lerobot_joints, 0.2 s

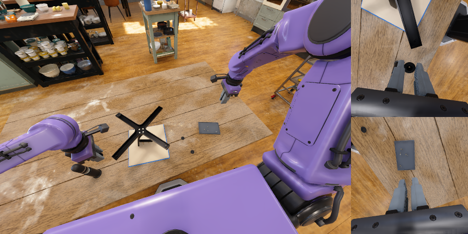R joints 154 6 -19 109 19 -52 91, 461 -380 282, 1 0 -100, 98 -17 1, 13. L joints 132 76 49 141 -52 -101 -165, 337 247 265, 0 1 -100, -97 -22 0, 23. Torso joints 807. Base. Camera 119 -19 751, 54 -15 -83, -27 -96 0
{"right_j1.pos": 153.7, "right_j2.pos": 5.6, "right_j3.pos": -18.7, "right_j4.pos": 108.8, "right_j5.pos": 18.7, "right_j6.pos": -51.7, "right_j7.pos": 90.7, "right_grip.pos": 14, "left_j1.pos": 132.4, "left_j2.pos": 76.3, "left_j3.pos": 49.2, "left_j4.pos": 141.1, "left_j5.pos": -52.4, "left_j6.pos": -101.0, "left_j7.pos": -164.7, "left_grip.pos": 24, "t1.pos": 806.7, "forward.pos": 0.0, "left.pos": 0.0, "turn_left.pos": 0.0}

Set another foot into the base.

{"right_j1.pos": 153.8, "right_j2.pos": 5.6, "right_j3.pos": -18.6, "right_j4.pos": 108.8, "right_j5.pos": 18.7, "right_j6.pos": -51.8, "right_j7.pos": 90.8, "right_grip.pos": 14, "left_j1.pos": 128.1, "left_j2.pos": 74.0, "left_j3.pos": 48.7, "left_j4.pos": 141.0, "left_j5.pos": -57.9, "left_j6.pos": -95.5, "left_j7.pos": -171.2, "left_grip.pos": 0, "t1.pos": 806.7, "forward.pos": 0.0, "left.pos": 0.0, "turn_left.pos": 0.0}
